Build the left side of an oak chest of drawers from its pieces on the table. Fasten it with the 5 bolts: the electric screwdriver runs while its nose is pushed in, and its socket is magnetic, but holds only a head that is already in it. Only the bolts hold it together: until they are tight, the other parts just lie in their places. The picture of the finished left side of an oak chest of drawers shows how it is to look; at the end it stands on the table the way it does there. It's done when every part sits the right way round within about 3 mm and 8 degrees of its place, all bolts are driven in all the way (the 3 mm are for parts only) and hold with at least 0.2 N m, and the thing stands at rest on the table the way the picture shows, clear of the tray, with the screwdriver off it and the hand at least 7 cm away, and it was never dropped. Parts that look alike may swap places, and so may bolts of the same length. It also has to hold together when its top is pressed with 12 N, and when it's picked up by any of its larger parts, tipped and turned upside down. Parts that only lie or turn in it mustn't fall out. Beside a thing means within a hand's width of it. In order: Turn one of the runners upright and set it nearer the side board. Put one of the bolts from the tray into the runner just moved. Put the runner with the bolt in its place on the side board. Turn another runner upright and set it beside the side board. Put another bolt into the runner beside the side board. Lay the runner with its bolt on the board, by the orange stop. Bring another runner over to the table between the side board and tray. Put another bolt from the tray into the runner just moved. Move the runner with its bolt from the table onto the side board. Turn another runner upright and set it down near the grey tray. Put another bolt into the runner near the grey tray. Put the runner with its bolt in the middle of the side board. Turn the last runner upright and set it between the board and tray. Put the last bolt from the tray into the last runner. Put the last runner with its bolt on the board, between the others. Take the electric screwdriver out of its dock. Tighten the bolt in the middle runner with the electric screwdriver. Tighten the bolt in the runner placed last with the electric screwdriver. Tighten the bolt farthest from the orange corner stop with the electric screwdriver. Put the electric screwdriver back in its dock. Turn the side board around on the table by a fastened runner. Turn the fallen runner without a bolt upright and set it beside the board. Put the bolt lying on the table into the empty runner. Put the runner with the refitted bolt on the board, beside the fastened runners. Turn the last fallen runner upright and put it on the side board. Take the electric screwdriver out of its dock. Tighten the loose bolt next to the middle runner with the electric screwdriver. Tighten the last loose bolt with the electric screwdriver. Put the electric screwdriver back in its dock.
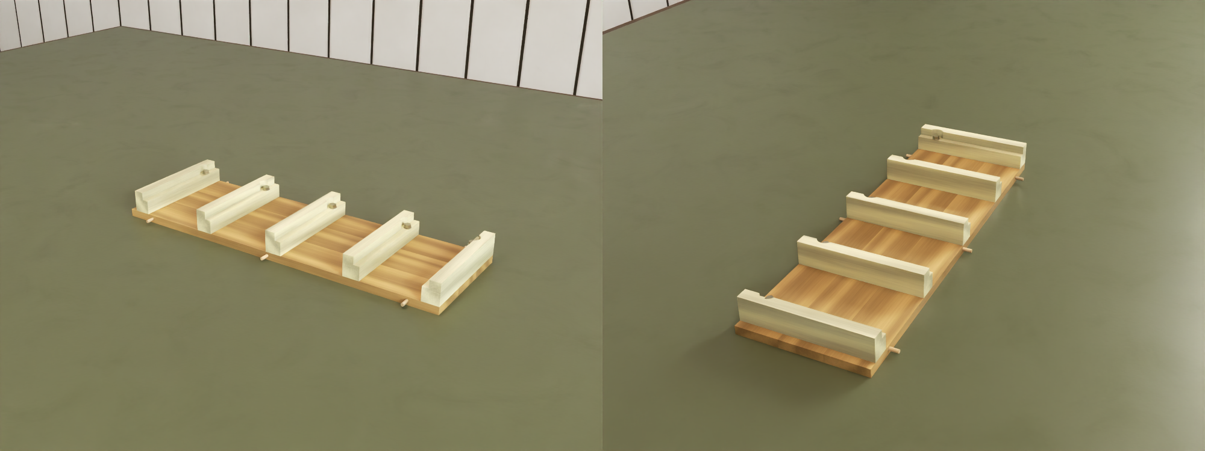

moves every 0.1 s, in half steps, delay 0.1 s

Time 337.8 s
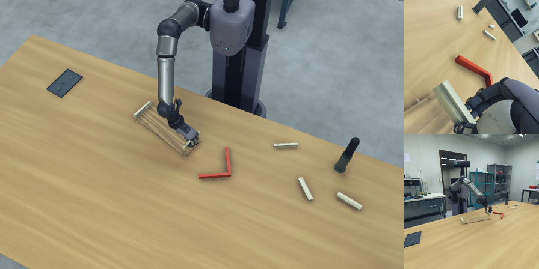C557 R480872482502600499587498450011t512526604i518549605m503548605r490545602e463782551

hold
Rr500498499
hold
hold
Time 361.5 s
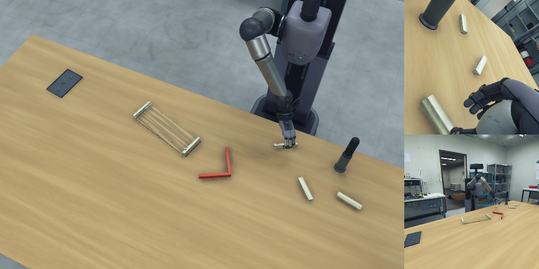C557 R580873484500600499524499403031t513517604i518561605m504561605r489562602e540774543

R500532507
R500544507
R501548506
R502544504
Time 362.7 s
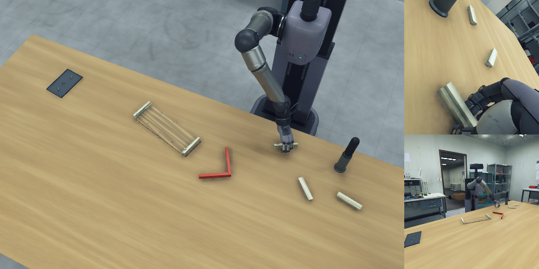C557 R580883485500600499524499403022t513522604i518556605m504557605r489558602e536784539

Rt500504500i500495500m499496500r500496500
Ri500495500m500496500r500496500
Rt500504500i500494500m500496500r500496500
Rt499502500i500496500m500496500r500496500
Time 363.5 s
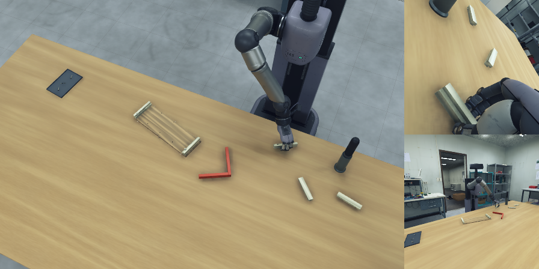C557 R580883485500600499524499403014t512523605i518551605m503548606r489548602e536784539

Rt501507499i499498500
Rt501512497i499495499m500500499
Rt501513496i499494498m500498498
Ri500494498m500497498r501498499
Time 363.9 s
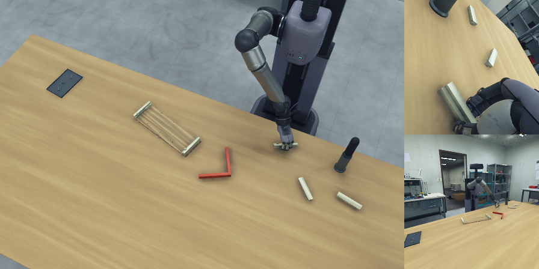C557 R580883485500600499524499403011t513527604i517551605m503549605r489546602e536784539

Ri500493498m501495498
hold
Rt500511497
Rt499511497m500497499
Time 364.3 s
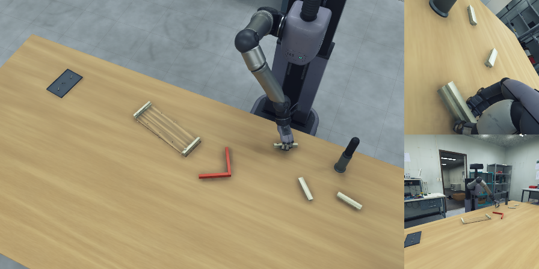C557 R580883485500600499524499403010t513526604i518551605m504548605r490545602e536784539

hold
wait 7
Rr500499500
hold
hold
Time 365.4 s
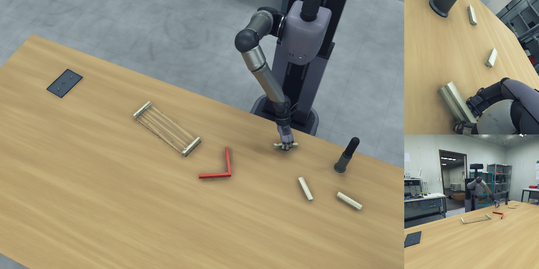C557 R580883485500600499524499403011t513526604i518550605m503548605r490546602e536784539

Rr500498499
hold
hold
hold
Rt499511497
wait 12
R502494501
R500484500
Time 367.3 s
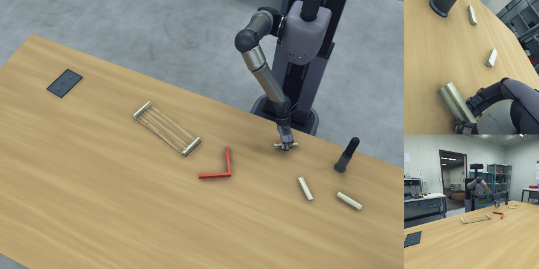C557 R580883485500600499524499403011t513526605i518550605m503548605r490546602e536784539

R497472500498502499500
R493458502500510500500t499511497
R482450507500520500500e496460525
R466450515500532500500
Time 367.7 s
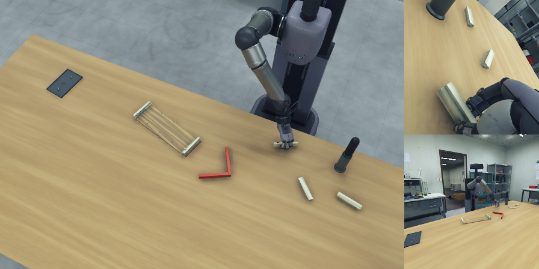C557 R578878485500600498519498402011t513526605i518550605m503548605r490546602e536779541

R447456520500544500500
R428464526500554500500
R414472528500560500500
R408480533500564500500
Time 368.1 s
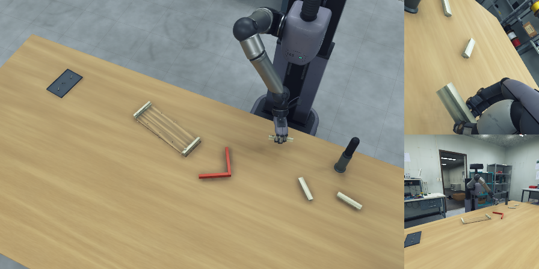C557 R570872489500600498496498400011t513526605i518550605m503548605r490546602e532773547

R406486532500564500500
R410494530500562500500
R417500528500558500500
R426502525502552501500
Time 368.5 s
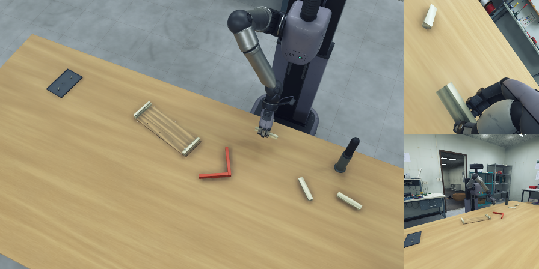C557 R553870495500600498458498409011t513526605i518550605m503548605r490546602e527771552

R436506522500546503500
R447508518500540503500
R459512514499534502500
R473514510500526500500
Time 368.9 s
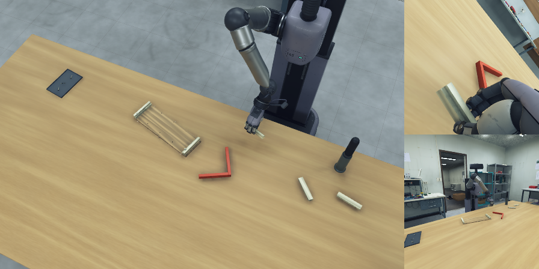C557 R544871498499600498437498422011t513526605i518550605m503548605r490546602e526772553

R482512507500520500500
hold
hold
hold
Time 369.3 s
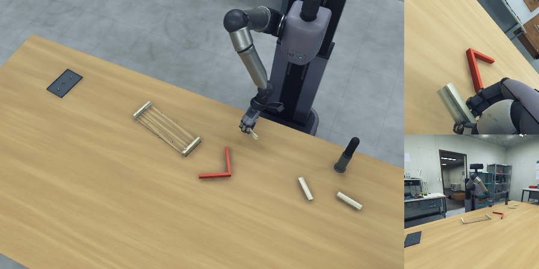C557 R542873499499600498431498428011t513526605i518550605m503548605r490546602e525773553

R502500501
hold
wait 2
B500496500
B500489500
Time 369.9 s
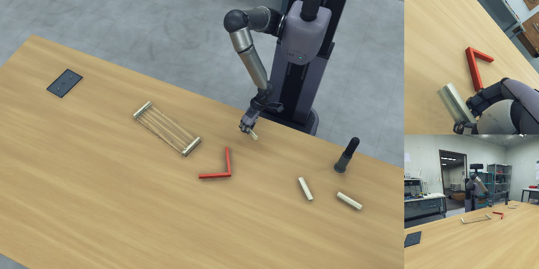C557 R541873500499600498431498428011t513526605i518550605m503548605r490546602e525773553

B500481500
B500473500
B500465500
B500458500
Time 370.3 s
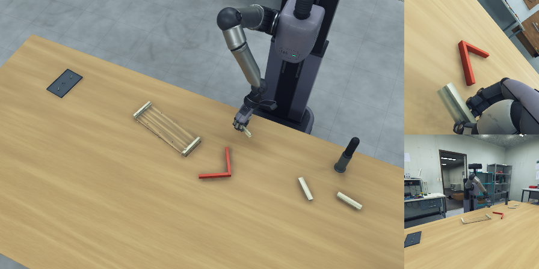C557 R531873504499600498431498428011t513526605i518550605m503548605r490546602e515773558

B500453500
B500447499
B500442499
B500437500
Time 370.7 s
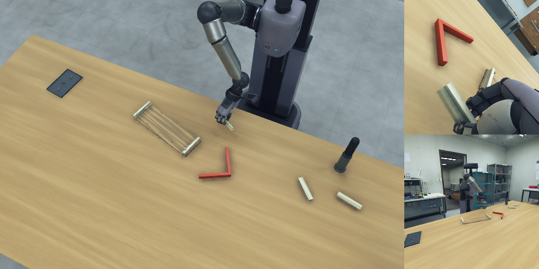C557 R511873514499600498431498428011t513526605i518550605m503548605r490546602e494773567

B500434500
B500431500
B500429499
B500429499
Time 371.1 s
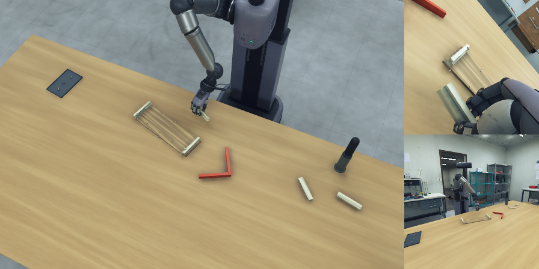C557 R480873528499600498431498428011t513526605i518550605m503548605r490546602e467773580

B500429500
B500430500
B500431500
B500434500
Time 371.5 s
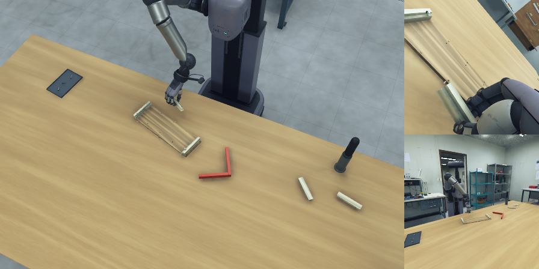C557 R452873541499600498431498428011t513526605i518550605m503548605r490546602e440773593

B500438500
B500442499
B500447499
B500453500
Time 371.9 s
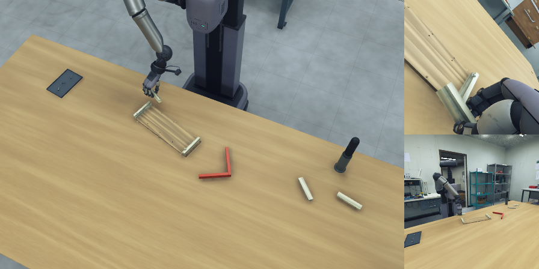C557 R432873551499600498431498428011t513526605i518550605m503548605r490546602e416773604

B500460500
B500467500
B501474500
B501482500
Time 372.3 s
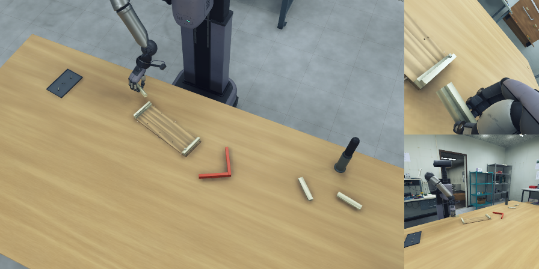C557 R419873557499600498431498428011t513526605i518550605m503548605r490546602e403773610

B500490500
hold
hold
hold
